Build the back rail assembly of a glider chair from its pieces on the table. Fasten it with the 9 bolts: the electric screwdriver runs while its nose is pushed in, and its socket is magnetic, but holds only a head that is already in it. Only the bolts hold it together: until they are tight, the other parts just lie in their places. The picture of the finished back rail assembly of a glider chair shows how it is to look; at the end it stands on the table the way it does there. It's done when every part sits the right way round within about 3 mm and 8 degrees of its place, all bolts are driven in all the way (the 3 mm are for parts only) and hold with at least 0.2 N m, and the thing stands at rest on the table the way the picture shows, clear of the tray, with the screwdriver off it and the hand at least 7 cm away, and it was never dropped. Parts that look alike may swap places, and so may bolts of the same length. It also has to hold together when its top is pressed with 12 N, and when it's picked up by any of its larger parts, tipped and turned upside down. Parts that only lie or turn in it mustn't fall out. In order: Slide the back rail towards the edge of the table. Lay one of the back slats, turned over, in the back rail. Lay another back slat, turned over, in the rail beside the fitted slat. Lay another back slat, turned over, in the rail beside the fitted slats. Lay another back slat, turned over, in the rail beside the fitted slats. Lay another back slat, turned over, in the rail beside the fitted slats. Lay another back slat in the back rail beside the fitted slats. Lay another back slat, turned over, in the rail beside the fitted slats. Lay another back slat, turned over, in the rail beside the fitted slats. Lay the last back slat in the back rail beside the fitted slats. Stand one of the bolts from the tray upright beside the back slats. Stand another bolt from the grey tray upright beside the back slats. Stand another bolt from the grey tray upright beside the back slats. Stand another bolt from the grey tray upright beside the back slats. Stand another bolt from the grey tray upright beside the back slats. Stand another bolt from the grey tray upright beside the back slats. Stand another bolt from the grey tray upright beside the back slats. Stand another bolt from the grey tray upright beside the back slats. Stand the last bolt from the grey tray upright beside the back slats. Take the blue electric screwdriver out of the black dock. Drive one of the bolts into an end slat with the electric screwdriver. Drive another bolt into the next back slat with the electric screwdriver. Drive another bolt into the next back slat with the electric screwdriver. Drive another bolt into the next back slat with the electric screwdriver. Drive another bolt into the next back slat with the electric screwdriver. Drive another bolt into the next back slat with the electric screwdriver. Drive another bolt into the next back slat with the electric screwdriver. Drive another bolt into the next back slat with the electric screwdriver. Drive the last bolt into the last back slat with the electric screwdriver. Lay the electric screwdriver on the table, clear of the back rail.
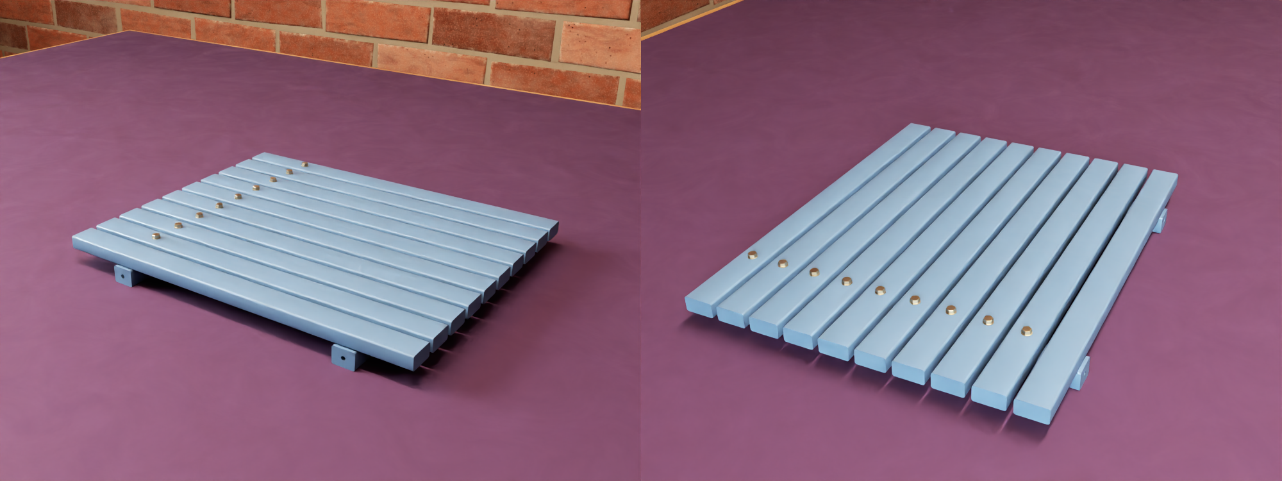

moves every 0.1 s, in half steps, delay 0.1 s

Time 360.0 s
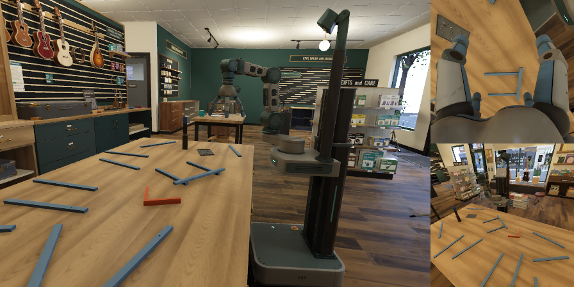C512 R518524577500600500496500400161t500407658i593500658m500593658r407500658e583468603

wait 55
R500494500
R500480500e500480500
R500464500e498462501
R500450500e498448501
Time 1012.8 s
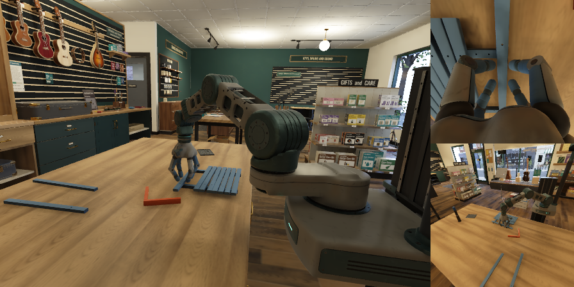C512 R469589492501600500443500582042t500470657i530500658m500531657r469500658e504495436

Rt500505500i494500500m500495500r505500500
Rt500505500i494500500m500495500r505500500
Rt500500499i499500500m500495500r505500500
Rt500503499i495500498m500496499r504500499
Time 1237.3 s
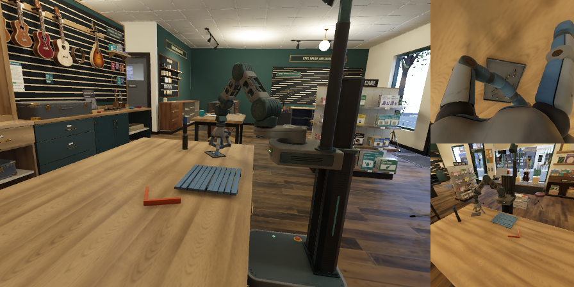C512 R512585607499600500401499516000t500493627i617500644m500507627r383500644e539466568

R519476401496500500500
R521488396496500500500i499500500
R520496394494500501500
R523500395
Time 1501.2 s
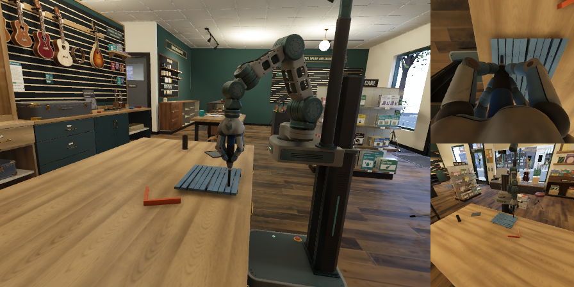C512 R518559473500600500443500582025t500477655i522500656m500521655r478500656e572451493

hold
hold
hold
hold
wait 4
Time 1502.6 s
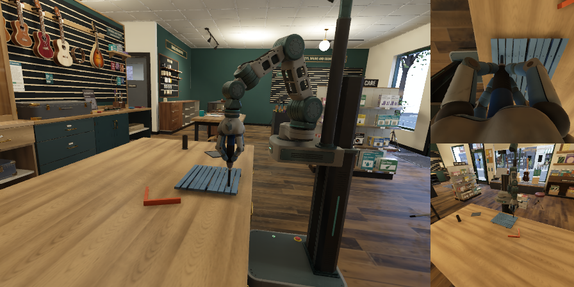C512 R518559473500600500443500582025t500477655i522500656m500521655r478500656e572451493

hold
hold
hold
hold
hold
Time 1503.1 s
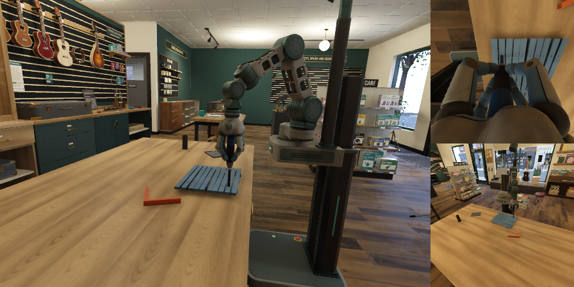C512 R518559473500600500443500582025t500477655i522500656m500521655r478500656e572451493

hold
hold
hold
hold
hold
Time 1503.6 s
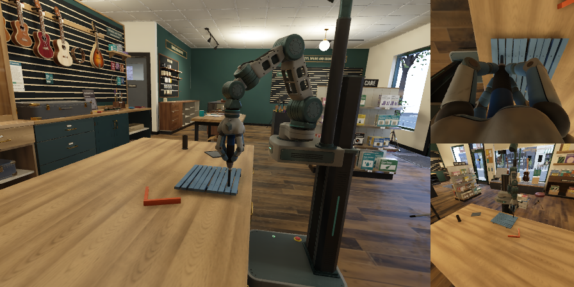C512 R518559473500600500443500582025t500477655i522500656m500521655r478500656e572451493

hold
hold
hold
hold
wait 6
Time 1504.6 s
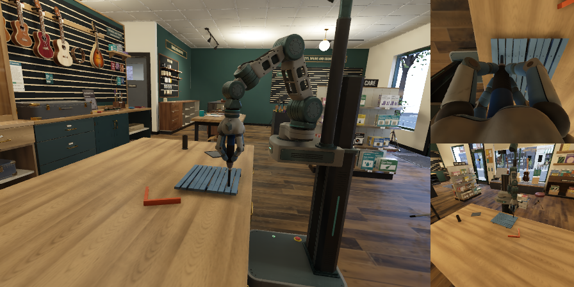C512 R518559473500600500443500582025t500477655i522500656m500521655r478500656e572451493

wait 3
R500504500
R501498502
R501488502
R501482506
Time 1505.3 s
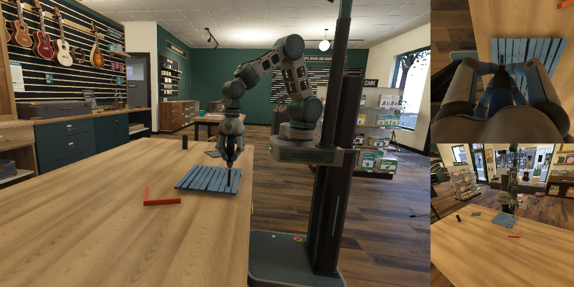C512 R518558473500600500443500582025t500477656i522500656m500521655r478500656e573451494

R503474516
R509470535
R513478562
R514488585
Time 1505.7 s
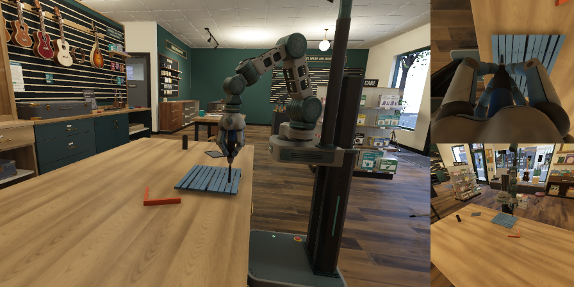C512 R519553481500600500443500582025t500477656i522500656m500521656r478500656e577448498

R515492598
R515494598
R517494597
R518494594
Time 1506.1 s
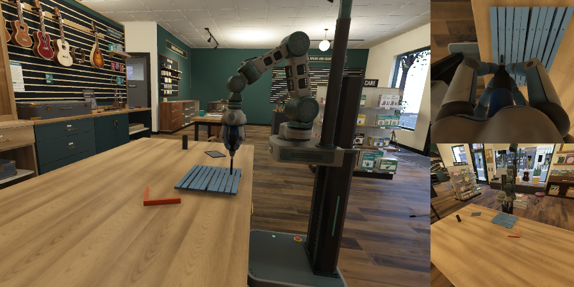C512 R523552501500600500443500582025t500477656i522500656m500521656r478500656e582446504

R516494595
R516496593
R515496591
R517500580
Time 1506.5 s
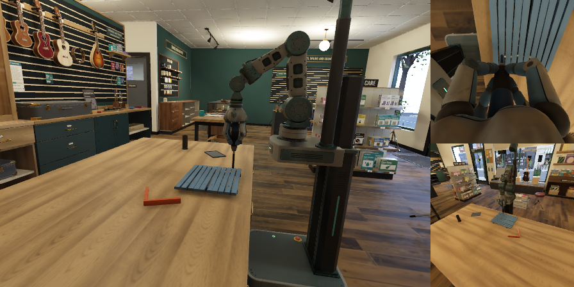C512 R526551519500600500443500582025t500477655i522500656m500521655r478500656e583445507

R513506555
R506512530
R503512512
R501508502
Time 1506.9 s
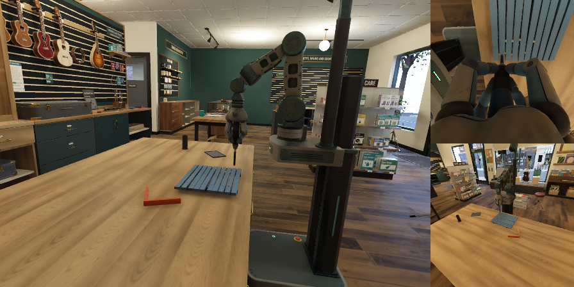C512 R528553529500600500443500582025t500477655i522500656m500521655r478500656e581445509

R500502500
hold
hold
hold
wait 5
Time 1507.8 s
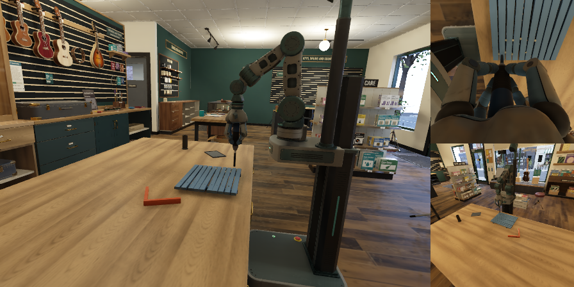C512 R528554529500600500443500582025t500477655i522500656m500521655r478500656e581445509

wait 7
Rm501475485
Rm501475485
Rm501475485
Rm501475485
R504502498m501475485
R507504497m501475485
R512506497m501475485
R514508496m501475485
R512510497m501475485
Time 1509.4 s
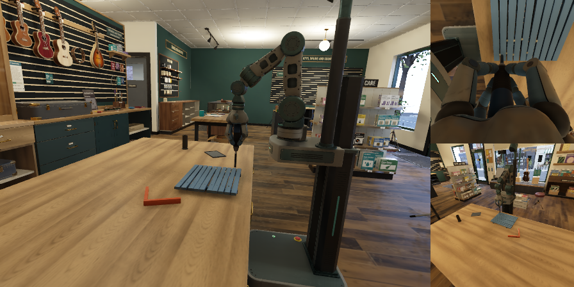C512 R530556529500600500443500582025t500477655i522500656m500521655r478500656e582445509

R506508498m501475485
R502506499m501475485
R502506499m501475485e501506502
R503506501m501475485
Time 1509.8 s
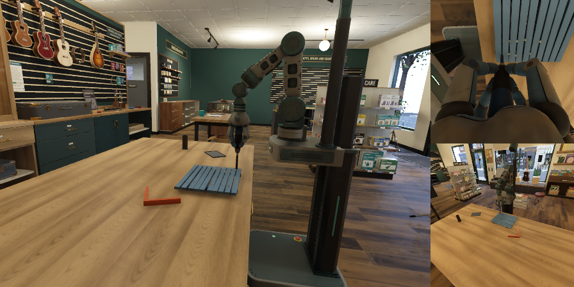C512 R531558528500600500443500582025t500477655i522500656m500521655r478500656e581445509

R501508502m501475485
R501508502m501476485
R502508499m501475485
R502508499m501476485
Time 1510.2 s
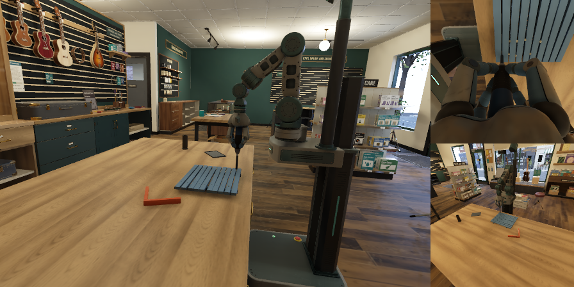C512 R531558528500600500443500582025t500477655i522500656m500521655r478500656e581445509

hold
hold
hold
hold
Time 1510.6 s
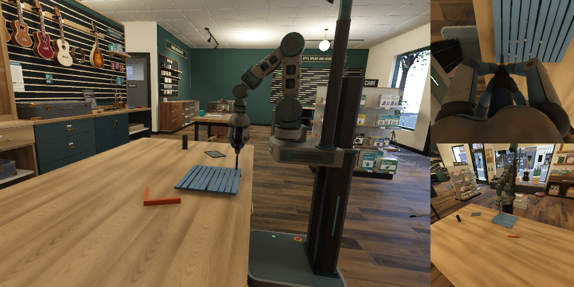C512 R531559528500600500443500582025t500477655i522500656m500521655r478500656e581445509

hold
Ri473499483
hold
R502508499
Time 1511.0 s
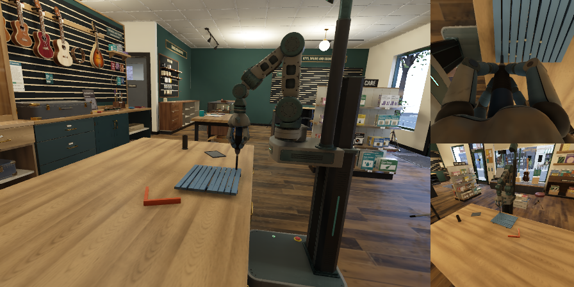C512 R531559528500600500443500582025t500477655i522500656m500521655r478500656e581445509

R502504499m501476486
R502496499m501476486
R502486499m501476486
R500476500m501476485
